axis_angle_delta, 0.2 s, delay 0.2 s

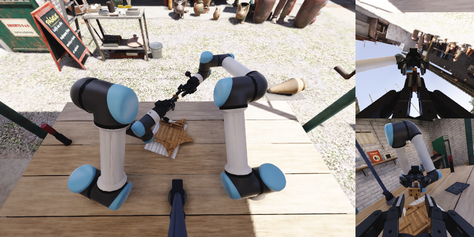R 553 -28 241, -76 65 -2, 62 70 -35, 43. L 498 24 239, 76 -65 0, 61 71 -35, 7. Camera -87 -1 855, 59 0 -81, -1 -100 0

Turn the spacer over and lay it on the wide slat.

right position: 2.1 -3.1 0.5; rotation: -0.97 0.22 -0.08 6.4; gripper: 4.7
left position: -0.7 0.9 -1.3; rotation: 0.67 0.74 0.00 6.5; gripper: 0.0
